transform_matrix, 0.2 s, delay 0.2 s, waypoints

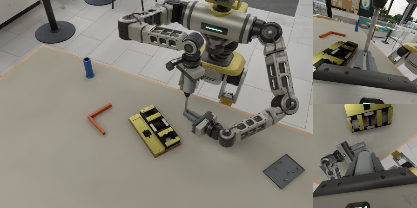R 380 0 1019, 0 0 -100, -50 -87 0, 38. L 383 11 868, -34 -93 -12, -94 34 0, 10. Base. Camera 1163 249 1799, -61 -30 -74, -45 89 0
right matrix: 0.866 -0.501 0.001 0.380 -0.501 -0.866 0.005 0.000 -0.002 -0.005 -1.000 1.019; gripper: 0.038
left matrix: -0.043 -0.940 -0.339 0.383 -0.116 0.342 -0.933 0.011 0.992 -0.001 -0.124 0.868; gripper: 0.010
base: 0.000 0.000 0.000

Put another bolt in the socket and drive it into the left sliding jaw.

right matrix: 0.866 -0.501 -0.001 0.380 -0.501 -0.866 -0.004 0.000 0.002 0.004 -1.000 1.026; gripper: 0.028
left matrix: -0.045 -0.940 -0.339 0.386 -0.117 0.342 -0.932 0.019 0.992 -0.003 -0.125 0.867
